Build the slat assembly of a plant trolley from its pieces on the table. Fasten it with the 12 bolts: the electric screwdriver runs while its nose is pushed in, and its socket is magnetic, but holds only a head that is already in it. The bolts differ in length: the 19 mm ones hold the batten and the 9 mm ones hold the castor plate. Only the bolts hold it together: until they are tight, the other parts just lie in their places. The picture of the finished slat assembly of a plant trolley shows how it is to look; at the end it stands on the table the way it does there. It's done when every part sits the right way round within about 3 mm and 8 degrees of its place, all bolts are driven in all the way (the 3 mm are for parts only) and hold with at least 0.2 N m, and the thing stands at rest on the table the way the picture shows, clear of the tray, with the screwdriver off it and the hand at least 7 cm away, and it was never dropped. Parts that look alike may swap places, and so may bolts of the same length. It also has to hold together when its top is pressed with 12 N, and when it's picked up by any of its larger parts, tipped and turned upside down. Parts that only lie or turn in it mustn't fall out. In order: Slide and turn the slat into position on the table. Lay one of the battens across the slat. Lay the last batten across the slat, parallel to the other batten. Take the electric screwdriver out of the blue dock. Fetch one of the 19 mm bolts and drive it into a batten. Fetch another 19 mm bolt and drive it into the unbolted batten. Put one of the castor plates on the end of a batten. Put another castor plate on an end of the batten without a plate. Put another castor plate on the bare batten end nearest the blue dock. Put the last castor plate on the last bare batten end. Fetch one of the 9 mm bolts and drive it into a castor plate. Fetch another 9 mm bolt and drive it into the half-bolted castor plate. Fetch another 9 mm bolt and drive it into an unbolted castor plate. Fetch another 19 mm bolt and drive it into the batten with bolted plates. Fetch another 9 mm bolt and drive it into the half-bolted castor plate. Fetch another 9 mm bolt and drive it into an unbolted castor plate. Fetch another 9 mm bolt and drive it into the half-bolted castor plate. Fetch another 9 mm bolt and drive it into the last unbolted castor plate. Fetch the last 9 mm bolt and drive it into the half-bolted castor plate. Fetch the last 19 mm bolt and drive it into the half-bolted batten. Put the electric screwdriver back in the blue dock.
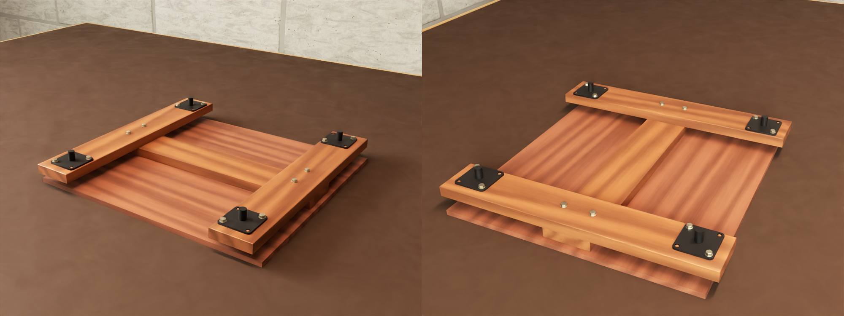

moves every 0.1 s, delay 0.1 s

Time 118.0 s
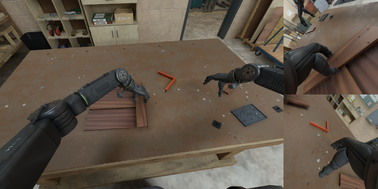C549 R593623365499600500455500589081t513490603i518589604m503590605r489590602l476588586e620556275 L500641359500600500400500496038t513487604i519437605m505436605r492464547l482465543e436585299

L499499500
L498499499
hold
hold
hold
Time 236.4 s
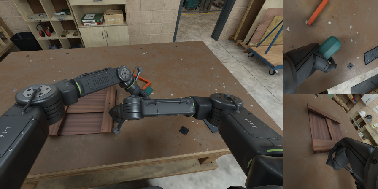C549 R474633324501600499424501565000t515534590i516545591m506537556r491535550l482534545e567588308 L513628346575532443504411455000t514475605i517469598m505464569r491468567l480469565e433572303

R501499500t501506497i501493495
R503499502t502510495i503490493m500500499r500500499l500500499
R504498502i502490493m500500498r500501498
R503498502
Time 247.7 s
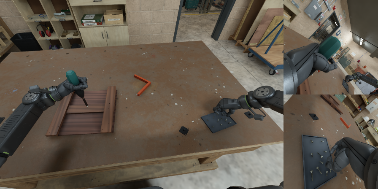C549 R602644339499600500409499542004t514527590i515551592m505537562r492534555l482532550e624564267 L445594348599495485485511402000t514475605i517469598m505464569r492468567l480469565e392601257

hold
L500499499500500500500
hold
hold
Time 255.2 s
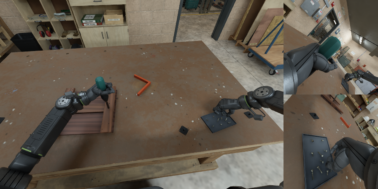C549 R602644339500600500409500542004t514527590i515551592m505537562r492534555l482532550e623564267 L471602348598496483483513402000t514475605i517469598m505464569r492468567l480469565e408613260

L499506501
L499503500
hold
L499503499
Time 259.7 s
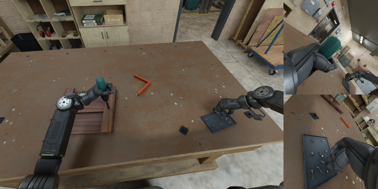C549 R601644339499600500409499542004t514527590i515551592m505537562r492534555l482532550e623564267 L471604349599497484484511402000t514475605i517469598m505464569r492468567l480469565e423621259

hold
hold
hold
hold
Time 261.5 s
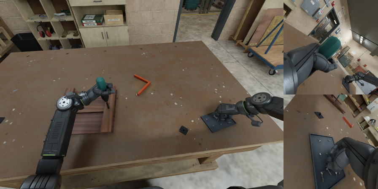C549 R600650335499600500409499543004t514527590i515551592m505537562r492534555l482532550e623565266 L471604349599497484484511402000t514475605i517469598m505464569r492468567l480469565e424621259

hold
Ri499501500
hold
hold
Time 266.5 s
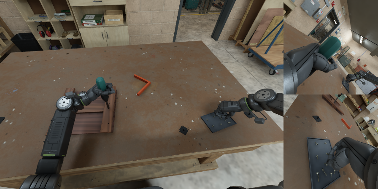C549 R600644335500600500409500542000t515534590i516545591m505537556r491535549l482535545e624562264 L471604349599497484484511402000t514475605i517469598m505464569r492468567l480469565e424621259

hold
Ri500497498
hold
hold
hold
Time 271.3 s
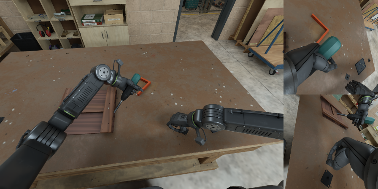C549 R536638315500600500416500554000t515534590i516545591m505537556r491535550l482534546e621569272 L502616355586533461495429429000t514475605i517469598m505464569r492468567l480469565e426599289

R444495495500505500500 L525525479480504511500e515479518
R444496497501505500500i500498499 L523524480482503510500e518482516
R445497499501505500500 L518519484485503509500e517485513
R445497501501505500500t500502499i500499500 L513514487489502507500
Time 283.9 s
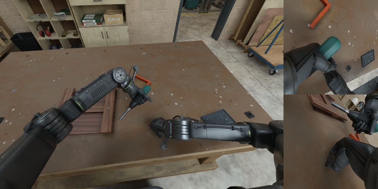C549 R517650318500600500437500577004t514527591i515551592m505536562r492533555l483533550e605590284 L511626348580532449502414449000t514475605i517469598m505464569r492468567l480469565e432590296

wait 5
R500500499
hold
R500501499
hold
R499501499
Rt500502500i500498500
Rt500503499i500498499l500500499
R500500499t501506498i501496498m500500498r500500498l500500498
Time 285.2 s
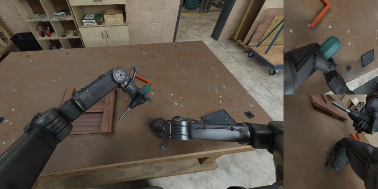C549 R517651318500600500437500577003t514528590i515551591m505536562r492533555l483533550e604590284 L511626348580532449502414449000t514475605i517469598m505464569r492468567l480469565e432590296

Rt501506497i501495498m500500497
Rt501504498r500500497l501500498
Rt500503499m500500497l501500498
R499500499t500501501i500500501m500500497r500500498
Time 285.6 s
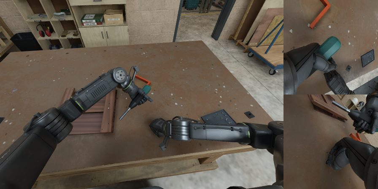C549 R517651318500600500437500577000t515534588i516546589m505536559r492533553l483533548e604590283 L511626347580532449502414449000t514475605i517469598m505464569r492468567l480469565e432590296

Ri500499500r500500498l500500498
R499501499t500502500i500497500m500500497r500500498l500500498
Ri500498500r500500498
Rm500501498l500501499
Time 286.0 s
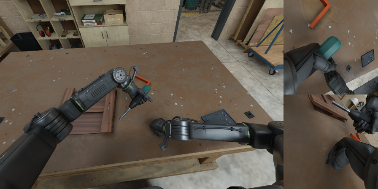C549 R517651318500600500437500577000t515534589i516546590m506537556r492533551l483533546e604590283 L511626348580532449502414449000t514475605i517469598m505464569r492468567l480469565e432590296

Rt500501500r499501499
Rt500502500m500500501
Rm500500501
R500500499i500498500r500501499l500501500
hold
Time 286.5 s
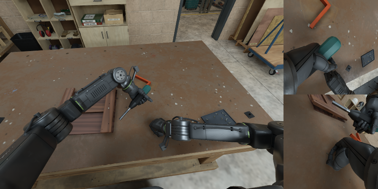C549 R517651318500600500437500577000t515534589i516546590m506537555r492534549l482534545e604590284 L511626348580532449502414449000t514475605i517469598m505464569r492468567l480469565e432590296

Rr500501500
Rt500503499
hold
hold
Rt501503499
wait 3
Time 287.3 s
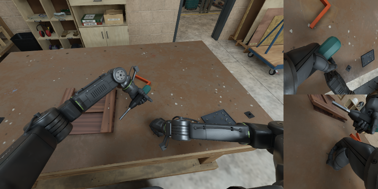C549 R517651318500600500437500577000t515534589i516546591m506537555r492535550l482535545e604590284 L511626348580532449502414449000t514475605i517469598m505464569r492468567l480469565e432590296

R500500499
R500498498r500501499
R500496498t500502499m500500499l500500499
R500493499
R499490499
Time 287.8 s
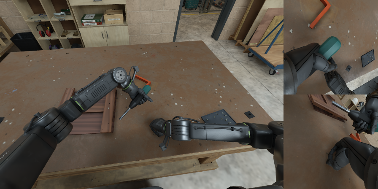C549 R518651318500600500437500578000t515535589i516546591m506537555r492536549l482535545e605590283 L511626348580532449502414449000t514475605i517469598m505464569r492468567l480469565e432590296

R499488499m500500501
R499486499l500500501
R499485499t500502499r500499501
R499487499
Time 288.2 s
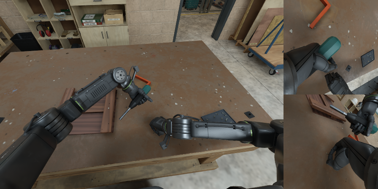C549 R517647318500600500437500578000t515534589i516546591m506537555r492536549l482535544e605589284 L511626348580532449502414449000t514475605i517469598m505464569r492468567l480469565e432590296

hold
hold
R500498499m500500501
hold
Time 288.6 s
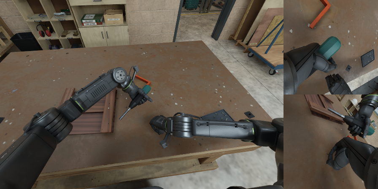C549 R517645318500600500437500577000t515534589i516546591m506537556r492535550l482535545e605588284 L511626348580532449502414449000t514475605i517469598m505464569r492468567l480469565e432590296

hold
hold
hold
hold
Rl501499500
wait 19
Rt501501500
hold
hold
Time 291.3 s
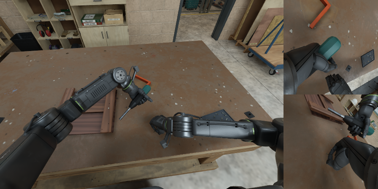C549 R517645318500600500437500577000t515534590i516545591m506537556r492535550l482534545e605588284 L511626348580532449502414449000t514475605i517469598m505464569r492468567l480469565e432590296

Rt500502499
hold
hold
hold
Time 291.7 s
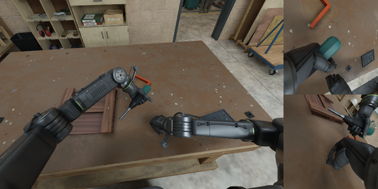C549 R517645318500600500437500577000t515534590i516545591m506537556r492535550l482534545e605588284 L511626348580532449502414449000t514475605i517469598m505464569r492468567l480469565e432590296

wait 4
R498498499 L500499499
R493493498500498500500 L502500498499501501500
R485487498500497500500 L504502497497502502500e508494505
R473483498500494500500 L504503497497502503500
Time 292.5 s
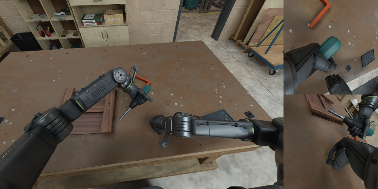C549 R517644318500600500436500577000t515534590i516545591m506537556r492535550l482534545e605588284 L512626347579532448502413450000t514475605i517469598m505464569r492468567l480469565e432590296

R462481497500491500500 L503503497497502503500e508491506
R455482497500489500500
R453483497500489500500 L501500498
R459487497499491500500
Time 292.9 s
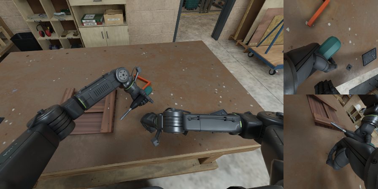C549 R505638317500600500429500571000t515534590i516545591m506537556r492535550l482534545e598589291 L513628347578531445502412453000t514475605i517469598m505464569r492468567l480469565e434589297

R468492497499493500500
R480495498
hold
hold
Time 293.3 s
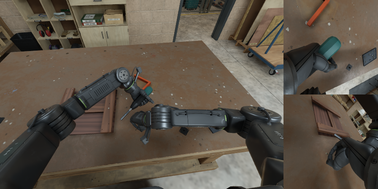C549 R496636317501600499424501565000t515534590i516545591m506537556r492535550l482534545e589591297 L513628347578531445502412453000t514475605i517469598m505464569r492468567l480469565e435588297

hold
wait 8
R496497498e497497505
R490493498
R482487498
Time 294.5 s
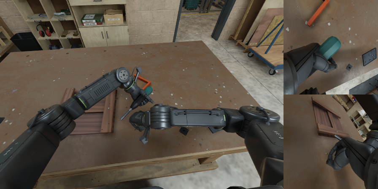C549 R495636317500600499424501565000t515534590i516545591m506537556r492535550l482534545e588591297 L513628347578531445502412453000t514475605i517469598m505464569r492468567l480469565e434588297

R474481498
R467479499
R463479502e463490522
R461484507e461485523
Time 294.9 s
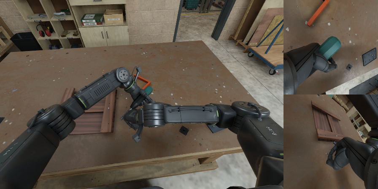C549 R488631317501600499424501565000t515534590i516545591m506537556r492535550l482534545e582590302 L513627347578531445502412453000t514475605i517469598m505464569r492468567l480469565e434588297

R460489513
R460495518
R461498521
R466499520
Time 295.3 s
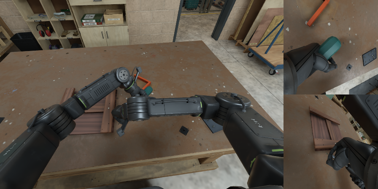C549 R476627320501600499424501565000t515534590i516545591m506537556r492535550l482534545e570587308 L513627347578531445502412453000t514475605i517469598m505464569r492468567l480469565e434588297

R473499516
R482499511
hold
R496500502
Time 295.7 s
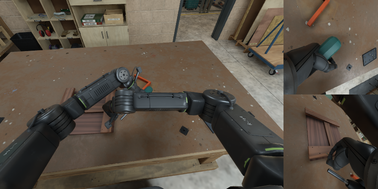C549 R467627326501600499424501565000t515534590i516545591m506537556r492535550l482534545e560586310 L513627347578531445502412453000t514475605i517469598m505464569r492468567l480469565e435588297

hold
hold
hold
hold
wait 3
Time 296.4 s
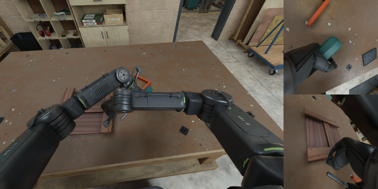C549 R466627327500600499424501565000t515534590i516545591m506537556r492535550l482534545e559586310 L513627347578531445502412453000t514475605i517469598m505464569r492468567l480469565e434588297

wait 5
R504502496
R509506493
R515511488
R520515485e520506494
R520513487499500500500
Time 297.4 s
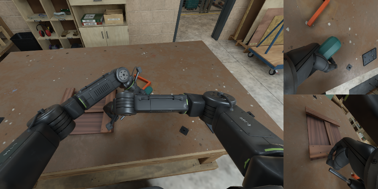C549 R469630325500600499424501565000t515534590i516545591m506537556r492535550l482534545e562587310 L513627347578531445502412453000t514475605i517469598m505464569r492468567l480469565e435588297

R517509492
R511505497
hold
hold
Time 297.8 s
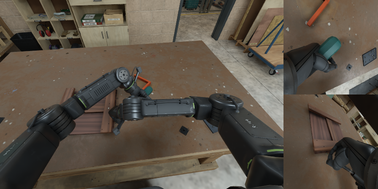C549 R474633323500600499424501565000t515534590i516545591m506537556r492535550l482534545e567589308 L513627347578531445502412453000t514475605i517469598m505464569r492468567l480469565e434588297

hold
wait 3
R501499499t500505498i501496498
R503499499t501508495i502492495
R504499500t501511494i502490494m500500498r500501499l500501499
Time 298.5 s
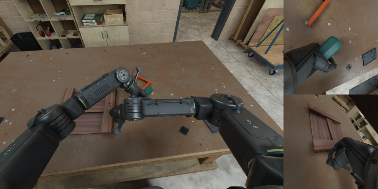C549 R474633323500600498424501565000t515535590i516545591m506537556r492535550l482534545e568589308 L513627347578531445502412453000t514475605i517469598m505464569r492468567l480469565e434588297

R504498501r500501498
R504497502501500499500
R503497502503500498500i502489493m500501498l500501499
R503498502506500496500r500501499
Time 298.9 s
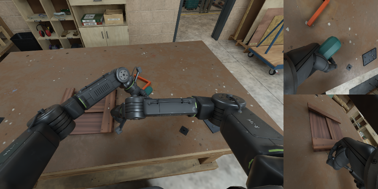C549 R475632324501600499424501565000t515535590i516545591m506537554r492536548l482535544e569588308 L513627347578531445502412453000t514475605i517469598m505464569r492468567l480469565e434588297

R502500502509500493500l500500499
R502499502510500492500l500500499
R502499502508500493500t501511493e492491506
R503497503506500495500 L499498498500500501500
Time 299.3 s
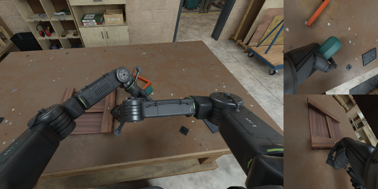C549 R476632325507599507424501565000t516535590i516545591m506538553r492536547l482535543e567588309 L514627347578531445502412453000t514475605i517469598m505464569r492468567l480469565e435588297

R504496503e499486507
R504497503
R504497503
R504498503 L498500498
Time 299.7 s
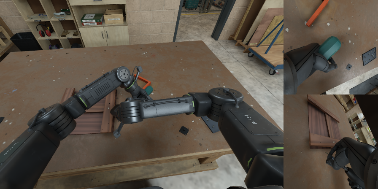C549 R477632325511599511424501565000t516535590i516545591m506538553r492536547l482535543e566584310 L514627347577531445502412453000t514475605i517469598m505464569r492468567l480469565e435588297

hold
hold
R502499502 L497500498
hold
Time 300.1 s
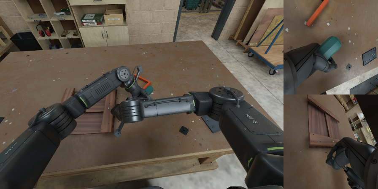C549 R477631326511599511424501565000t516535590i516545591m506538553r492536547l482535543e566583311 L514627347577532444502412453000t514475605i517469598m505464569r492468567l480469565e435588298

hold
hold
Ri502490494
hold
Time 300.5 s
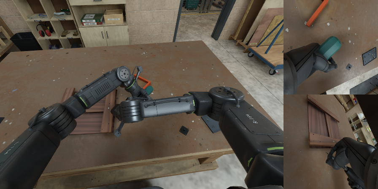C549 R477632326511599511424501565000t516535590i516545591m506538553r492536547l482535543e566583311 L514627347577532444502412453000t514475605i517469598m505464569r492468567l480469565e435588298

hold
hold
hold
R502499501504500497500e497495503
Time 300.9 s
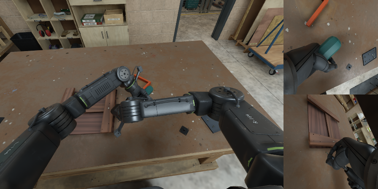C549 R477632326511599511424501565000t516535590i516545591m506538553r492536547l482535543e566583311 L514627347577532444502412453000t514475605i517469598m505464569r492468567l480469565e435588298

R502499501507500494500e491489506
R502500501510500491500e485482509
R502501501511500491500t499511492e483478510
R502500502505500496500e491478509
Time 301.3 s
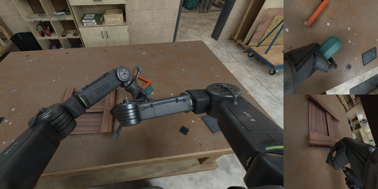C549 R478632326517597518424501565000t516535590i516545591m506538553r492537547l482535543e564581312 L514627347577532444502412453000t514475605i517469598m505464569r492468567l480469565e435588298

R502499501498500502500
R503499502492501507500t499509494i502491494 L498500498
R503499502490501509500t498507496i501492496
R503499502492501507500t498504498i501495497m500499501r500499501l500500501
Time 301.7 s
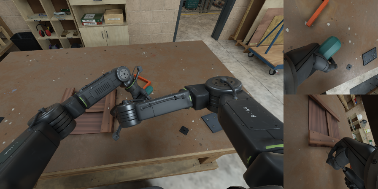C549 R478632326516597516424501565000t516536589i516545591m506538553r492537547l482535543e563576314 L514627347577532445502412453000t514475605i517469598m505464569r492468567l480468565e435588298

Rt499501499i500497498m500499502r500499502l501499502
R502499501t499502499i500497499m500499503r500499503l501499503 Ll502499485
Rm500500503
Rt500503499i501496498
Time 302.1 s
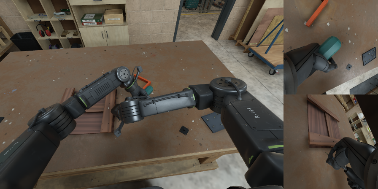C549 R477632326511599511424501565000t516537589i516544591m506537555r492535550l482534545e565576313 L514627347577531444502412453000t514475605i517469598m505464569r492468567l480468565e435588297

Rt500504498
Rt500505498i501495497
Ri501494497m500500499r500500499l500500499
Rt500506497
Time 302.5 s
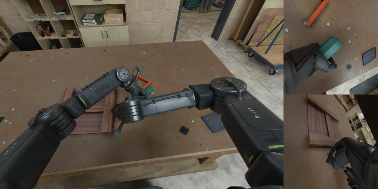C549 R477632326511599511424501565000t516537589i516544591m506537557r492535550l482534546e565576313 L514627347577531444501412453000t514475605i517469598m505464569r492468567l480468565e435588297

R501500500i501493496
R500501498t500507495i501492495m500500499r500500499
R498502496499500501500t499507496
R497502495495500505500t499503497i500496497m500500501r500499501l500500501e504501498
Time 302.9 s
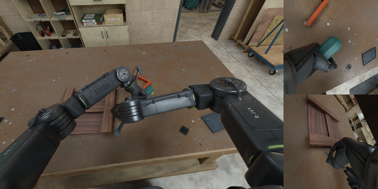C549 R477632326511599511424501565000t516537589i516544591m506537555r492535549l482534545e565576313 L514627347577531445501412453000t514475605i517469598m505464569r492468567l480468565e435588297

R497501494490500508500t499495500i500503500m500499504r499500503
R497500494489500509500t499491501i499507500r500499505l500499505
R496497493491500507500t499491502i499508501
R495489491m500500502r500499503
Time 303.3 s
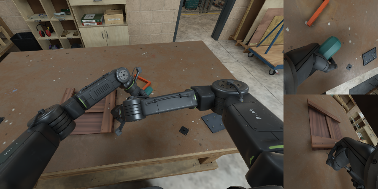C549 R476633324504600502424501565000t515532589i516547591m506536559r492535553l482533548e567578313 L513628346577531445502412453000t514475605i517469598m505464569r492468567l480469565e435588297

R498483487
R516485482499500501500m499500503r500500501
R535493478r500500501
R549506482
